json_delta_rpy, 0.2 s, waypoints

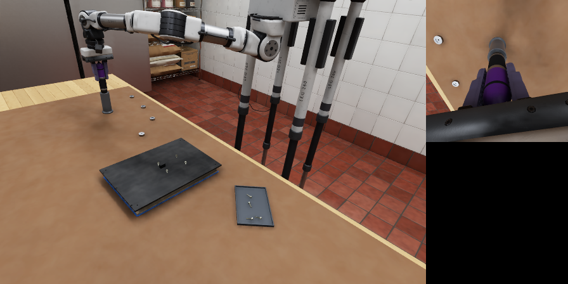R 717 -465 164, -1 1 -100, 100 0 -1, 30. Base. Camera 1101 641 529, -59 -61 -52, -74 67 6

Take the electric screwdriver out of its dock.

{"arm": {"position": {"x": 0.0, "y": 0.0, "z": 2.0}, "rotation": {"roll": -0.1, "pitch": -0.1, "yaw": 0.0}, "grip": 0.00}}
